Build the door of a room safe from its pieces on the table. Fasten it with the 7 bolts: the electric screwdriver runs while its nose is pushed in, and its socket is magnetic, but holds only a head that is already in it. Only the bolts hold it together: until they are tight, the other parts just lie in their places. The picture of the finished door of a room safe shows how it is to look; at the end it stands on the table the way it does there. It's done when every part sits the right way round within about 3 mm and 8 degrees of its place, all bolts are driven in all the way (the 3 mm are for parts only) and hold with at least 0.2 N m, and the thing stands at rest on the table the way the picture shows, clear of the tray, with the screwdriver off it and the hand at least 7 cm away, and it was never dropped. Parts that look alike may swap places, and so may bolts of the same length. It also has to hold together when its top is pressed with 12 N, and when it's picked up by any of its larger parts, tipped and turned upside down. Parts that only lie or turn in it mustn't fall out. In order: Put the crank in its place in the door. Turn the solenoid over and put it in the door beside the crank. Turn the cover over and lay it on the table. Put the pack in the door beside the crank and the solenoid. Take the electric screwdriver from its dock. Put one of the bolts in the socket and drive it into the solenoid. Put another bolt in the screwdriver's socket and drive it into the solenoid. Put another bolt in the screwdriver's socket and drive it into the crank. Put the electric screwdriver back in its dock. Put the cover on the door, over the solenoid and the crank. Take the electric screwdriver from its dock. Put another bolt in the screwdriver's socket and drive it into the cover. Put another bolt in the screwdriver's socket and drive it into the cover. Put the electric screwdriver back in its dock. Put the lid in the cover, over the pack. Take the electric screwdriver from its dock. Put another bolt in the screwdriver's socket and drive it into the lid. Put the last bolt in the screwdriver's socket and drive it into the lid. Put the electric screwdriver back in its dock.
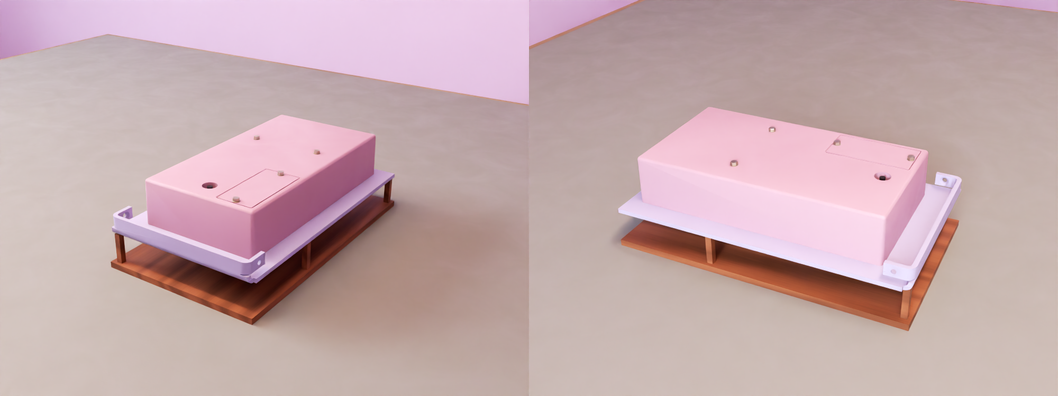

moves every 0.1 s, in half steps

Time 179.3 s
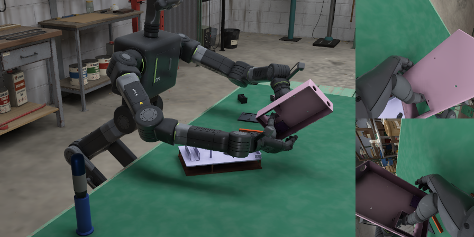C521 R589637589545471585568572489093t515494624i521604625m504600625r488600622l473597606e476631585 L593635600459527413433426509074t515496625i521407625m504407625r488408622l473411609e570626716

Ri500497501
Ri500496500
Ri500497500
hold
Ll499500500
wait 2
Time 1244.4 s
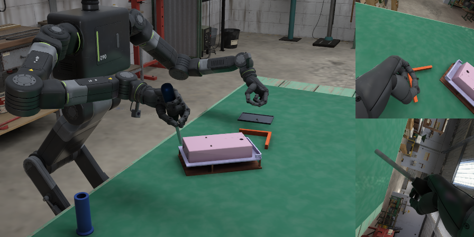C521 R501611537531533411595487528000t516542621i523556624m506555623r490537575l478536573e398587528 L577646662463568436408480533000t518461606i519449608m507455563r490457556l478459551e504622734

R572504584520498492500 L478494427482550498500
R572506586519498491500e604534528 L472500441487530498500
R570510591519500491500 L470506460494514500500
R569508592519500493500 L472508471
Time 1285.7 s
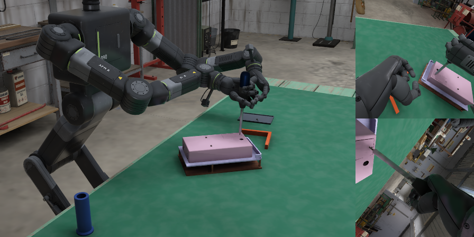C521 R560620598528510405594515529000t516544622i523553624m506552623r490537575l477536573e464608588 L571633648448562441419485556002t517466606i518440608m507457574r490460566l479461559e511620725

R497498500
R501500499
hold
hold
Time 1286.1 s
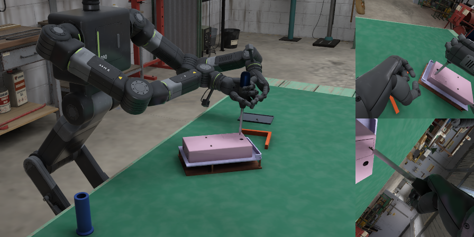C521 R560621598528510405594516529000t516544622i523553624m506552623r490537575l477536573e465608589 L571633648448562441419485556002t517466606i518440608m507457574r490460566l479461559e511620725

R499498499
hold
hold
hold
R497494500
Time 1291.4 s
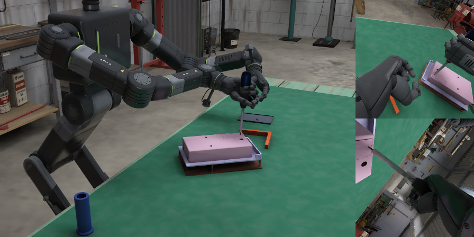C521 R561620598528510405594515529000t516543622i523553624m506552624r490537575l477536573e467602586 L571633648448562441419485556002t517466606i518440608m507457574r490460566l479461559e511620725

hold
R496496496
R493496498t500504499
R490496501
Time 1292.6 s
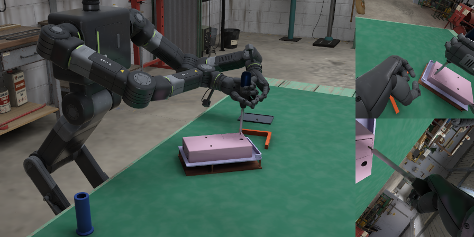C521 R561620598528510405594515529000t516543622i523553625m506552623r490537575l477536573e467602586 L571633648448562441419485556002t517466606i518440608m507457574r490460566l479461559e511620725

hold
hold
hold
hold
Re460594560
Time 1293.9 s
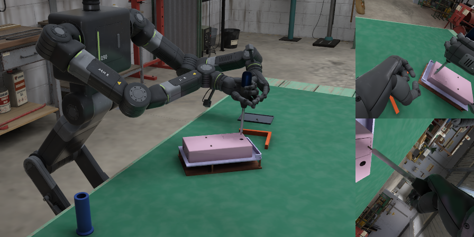C521 R562620598528509404595515529000t516543622i523553625m506552623r490537575l477536573e462613594 L571633648448562441419485556002t517466606i518440608m507457574r490460566l479461559e511620725

R487496493
hold
hold
R497496506
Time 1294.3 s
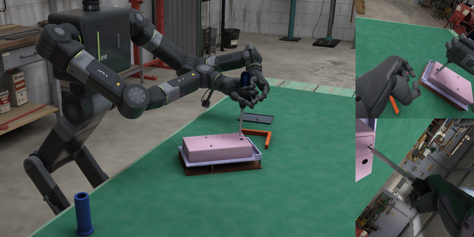C521 R560620597528509404595515529000t516543622i523553625m506552623r490537575l477536573e462614592 L571633648448562441419485556002t517466606i518440608m507457574r490460566l479461559e511620725

R498498510
R498498510
R499498501
R502498496
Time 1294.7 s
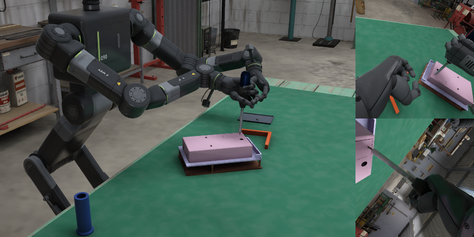C521 R561620599528509404595515529000t516543622i523553625m506552623r490537575l477536573e462614593 L571633648448562441419485556002t517466606i518440608m507457574r490460566l479461559e511620725

R504496490
hold
R499496496
R490496498
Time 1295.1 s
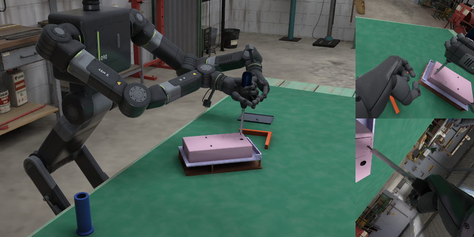C521 R562620598528510404594515529000t516543622i523553625m506552623r490537575l477536573e462613593 L571633648448562441419485556002t517466606i518440608m507457574r490460566l479461559e511620725

R486496500
hold
hold
R500496500
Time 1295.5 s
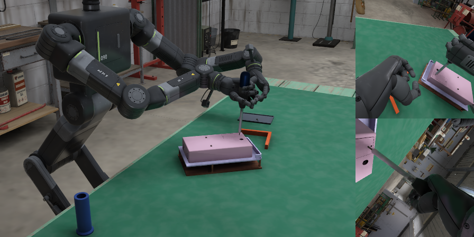C521 R560620598528509404594515529000t516543622i523553625m506552623r490537575l477536573e461614592 L571633648448562441419485556002t517466606i518440608m507457574r490460566l479461559e511620725

R501496501
R501496501
hold
hold
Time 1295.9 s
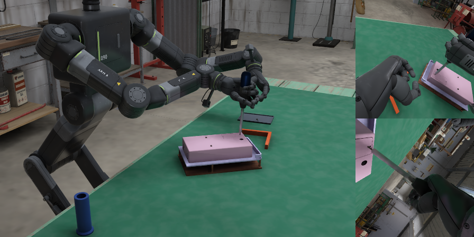C521 R561620598528509404595515529000t516543622i523553625m506552623r490537575l477536573e462614593 L571633648448562441419485556002t517466606i518440608m507457574r490460566l479461559e511620725

hold
Re478542555
hold
hold
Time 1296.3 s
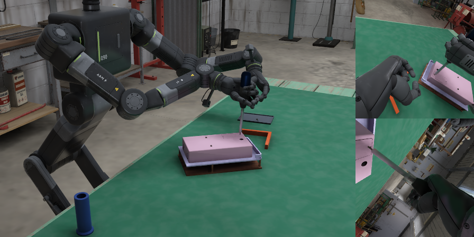C521 R561620598528510404595515529000t516543622i523553625m506552623r490537575l477536572e459619600 L571633648448562441419485556002t517466606i518440608m507457574r490460566l479461559e511620725

hold
hold
hold
hold
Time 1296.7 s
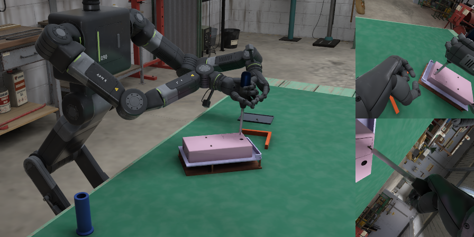C521 R561620598528509404595515529000t516543622i523553625m506552623r490537575l477536572e459619600 L571633648448562441419485556002t517466606i518440608m507457574r490460566l479461559e511620725

hold
hold
hold
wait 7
Re495510521
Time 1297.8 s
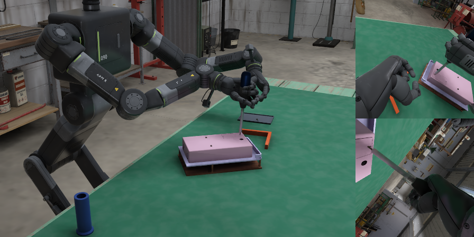C521 R561620598528509404595515529000t516543622i523553625m506552623r490537575l477536572e459619600 L571633648448562441419485556002t517466606i518440608m507457574r490460566l479461559e511620725

hold
R496498501
hold
hold
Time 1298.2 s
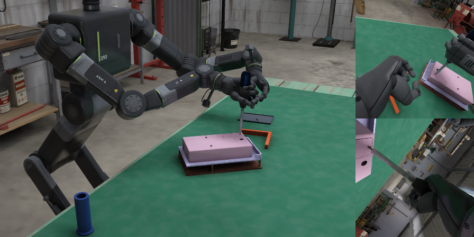C521 R561620598528509404595515529000t516543622i523553625m506552623r490537575l477536572e458621602 L571633648448562441419485556002t517466606i518440608m507457574r490460566l479461559e511620725

hold
hold
hold
hold
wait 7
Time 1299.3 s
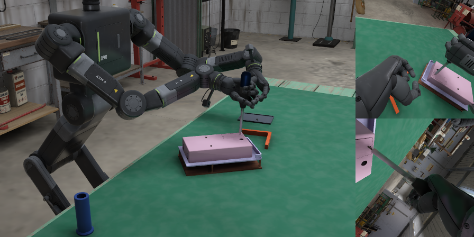C521 R561620598528509404595515529000t516543622i523553625m506552623r490537575l477536572e458621602 L571633648448562441419485556002t517466606i518440608m507457574r490460566l479461559e511620725

Re494506520
hold
R497494500
R497490503e507492493
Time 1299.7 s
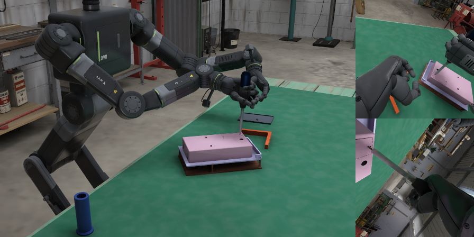C521 R561620598528509404595515529000t516543622i523553625m506552623r490537575l477536572e457622604 L571633648448562441419485556002t517466606i518440608m507457574r490460566l479461559e511620725

R497486503
R499484501e512486489
R499488501503500500500
hold
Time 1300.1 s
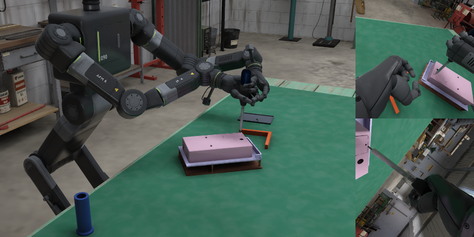C521 R561618599528509404595515529000t516543622i523553625m506552623r490537575l477536572e458620602 L571633648448562441419485556002t517466606i518440608m507457574r490460566l479461559e511620725

hold
hold
hold
hold
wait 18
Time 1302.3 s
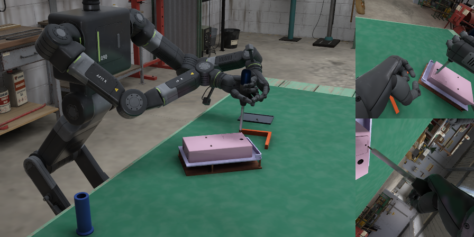C521 R561618599528509404595515529000t516543622i523553625m506552623r490537575l477536572e459620602 L571633648448562441419485556002t517466606i518440608m507457574r490460566l479461559e511620725

hold
hold
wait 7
R497498500
R499502499e504494493
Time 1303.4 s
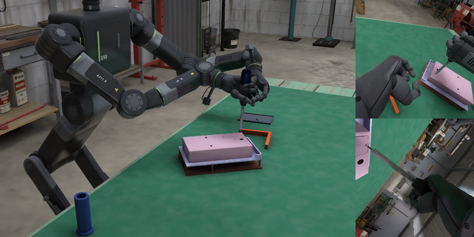C521 R561618599528509404595515529000t516543622i523553625m506552623r490537575l477536572e459620602 L571633648448562441419485556002t517466606i518440608m507457574r490460566l479461559e511620725

R499504496503500500500
R499504496e506490486
R499502496
R499502499e507488487
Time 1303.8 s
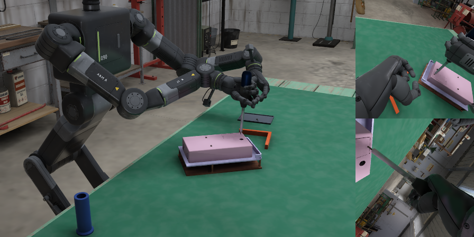C521 R561620598528510404595514529000t516543622i523553625m506552623r490537575l477536572e459619600 L571633648448562441419485556002t517466606i518440608m507457574r490460566l479461559e511620725

R497502500
hold
hold
hold
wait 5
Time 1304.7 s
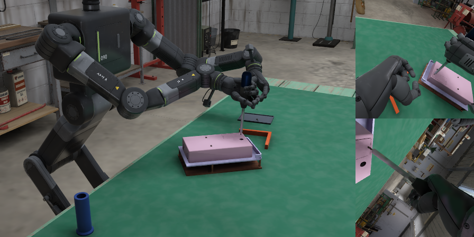C521 R561620598528510405595514529000t516543622i523553625m506552623r490537575l477536572e460618599 L571633648448562441419485556002t517466606i518440608m507457574r490460566l479461559e511620725

R497494500e506492494
hold
R499494499e509486489
R499498499
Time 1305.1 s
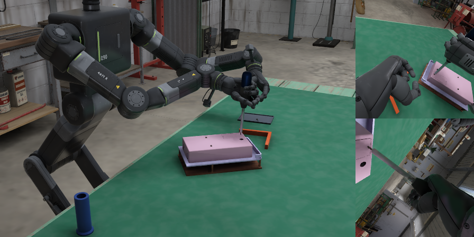C521 R562620598528510405595515529000t516543622i523553625m506552623r490537575l477536572e460617597 L571633648448562441419485556002t517466606i518440608m507457574r490460566l479461559e511620725

hold
hold
hold
hold
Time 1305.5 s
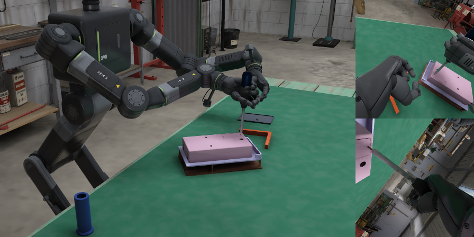C521 R562620598528510405595514529000t516543622i523553625m506552623r490537575l477536572e461616597 L571633648448562441419485556002t517466606i518440608m507457574r490460566l479461559e511620725

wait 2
R499496499
R502496496
R503494494
hold
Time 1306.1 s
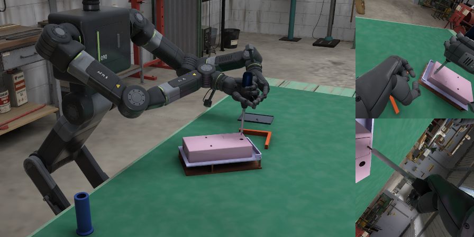C521 R562620598528511405595515529000t516543622i523552625m506552623r490537575l477536572e461616597 L571633648448562441419485556002t517466606i518440608m507457574r490460566l479461559e511620725

hold
R493496501
R490496504
R489496505
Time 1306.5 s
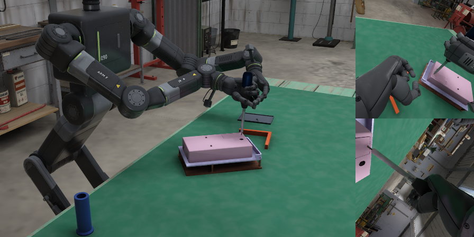C521 R562620598528510405595514529000t516543622i523553625m506552623r490537575l477536572e461616597 L571633648448562441419485556002t517466606i518440608m507457574r490460566l479461559e511620725

R490496504
hold
R499498499
R503496497
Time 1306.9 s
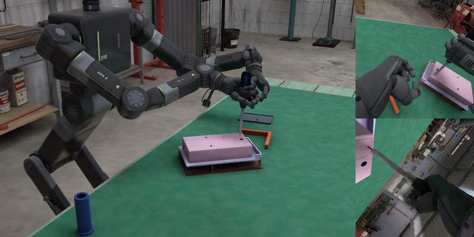C521 R561620598528510405595514529000t516543622i523552625m506552623r490537575l477536572e460617597 L571633648448562441419485556002t517466606i518440608m507457574r490460566l479461559e511620725

R504498496
R504496496
R503496494t501505498m500497499
R500496494
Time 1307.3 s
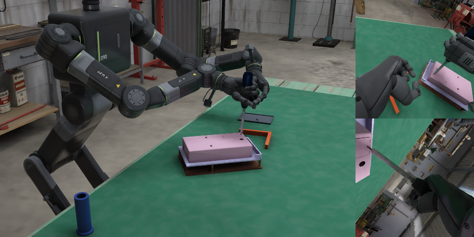C521 R562620598528510405594515529000t516543622i523552625m506552623r490537575l477536572e461616597 L571633648448562441419485556002t517466606i518440608m507457574r490460566l479461559e511620725

R494496497
R490496501
R489496503
R490496504
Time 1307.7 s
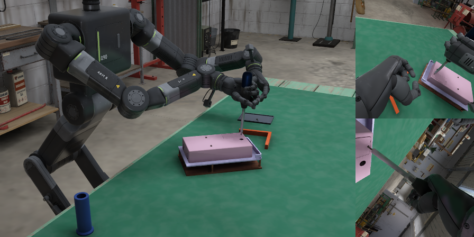C521 R562620598528510405595514529000t516543622i523552625m507551623r490537575l477536572e461617596 L571633648448562441419485556002t517466606i518440608m507457574r490460566l479461559e511620725

R491496503
R494496503
R499496499
R503498497
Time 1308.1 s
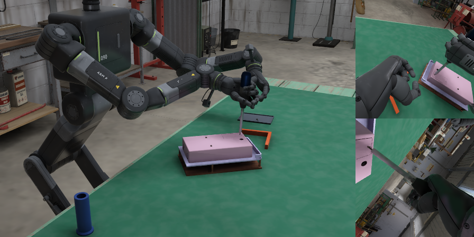C521 R561620598528510405595514529000t516543622i523552625m507551623r490537575l477536572e460617596 L571633648448562441419485556002t517466606i518440608m507457574r490460566l479461559e511620725

R503498497
hold
Rt500505498
hold
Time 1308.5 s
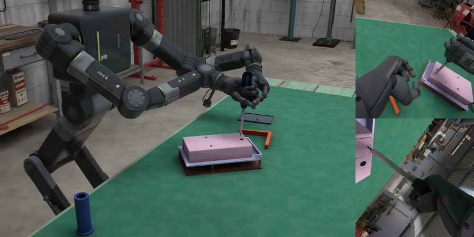C521 R562620598528511405594515529000t516543622i523552625m507551623r490537575l477536572e461616597 L571633648448562441419485556002t517466606i518440608m507457574r490460566l479461559e511620725

hold
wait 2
Re482530548
R497496500
R497498503
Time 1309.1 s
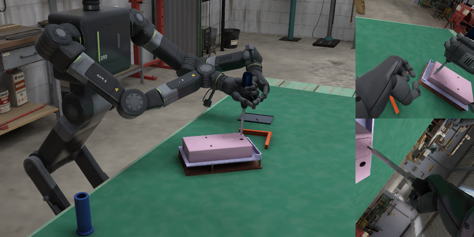C521 R562621598528511405595514529000t516543622i523552625m507551623r490537575l477536572e458620602 L571633648448562441419485556002t517466606i518440608m507457574r490460566l479461559e511620725

R500496503
hold
R499498499
R496498493
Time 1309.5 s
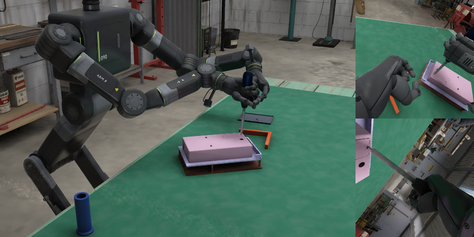C521 R562620598528510405595514529000t516543622i523552625m507551623r490537575l477536572e459620603 L571633648448562441419485556002t517466606i518440608m507457574r490460566l479461559e511620725

R496498490
R496498490
R494498497
R490496504
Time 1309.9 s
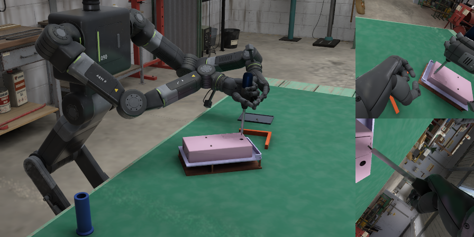C521 R562621597528511405595514529000t516543622i523552625m507551623r490537575l477536572e458620602 L571633648448562441419485556002t517466606i518440608m507457574r490460566l479461559e511620725

R490496507
R491496505
R499498501
R503498500
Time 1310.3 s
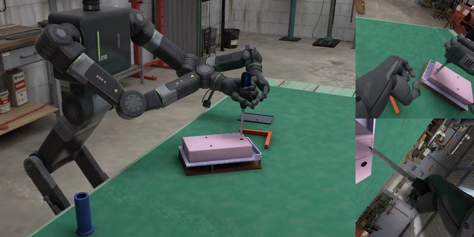C521 R561621598528510404595514529000t516543622i523552625m507551623r490537575l477536572e458621602 L571633648448562441419485556002t517466606i518440608m507457574r490460566l479461559e511620725

R507498499
hold
R499498499
R493498496
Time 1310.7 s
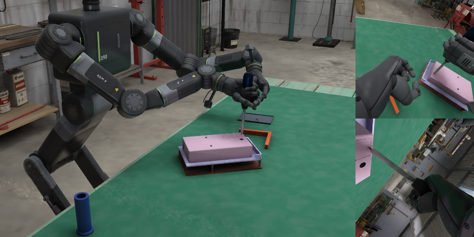C521 R563621598528510404595515529000t516543622i523552625m507551623r490537575l477536572e459620603 L571633648448562441419485556002t517466606i518440608m507457574r490460566l479461559e511620725

R490500493501500499500
hold
R494500497
R497498500
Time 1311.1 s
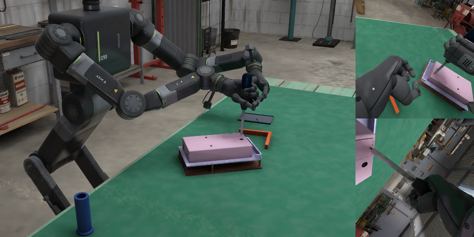C521 R562622597528510405595514529000t516543622i523552625m507551623r490537575l477536572e458621602 L571633648448562441419485556002t517466606i518440608m507457574r490460566l479461559e511620725

R497500503
hold
R499498501
hold
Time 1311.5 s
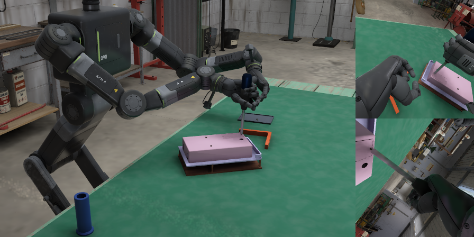C521 R562622597528510404595514529000t516543622i523552625m507551623r490537575l477536572e458621603 L571633648448562441419485556002t517466606i518440608m507457574r490460566l479461559e511620725

hold
Re498506513
hold
hold
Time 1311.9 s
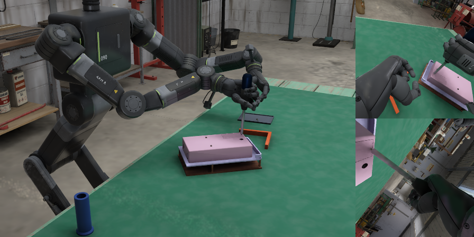C521 R562622598528510405595514529000t516543622i523552625m507551623r490537575l477536572e458622604 L571633648448562441419485556002t517466606i518440608m507457574r490460566l479461559e511620725

R497494500
R499494499
R500496497
R502496496
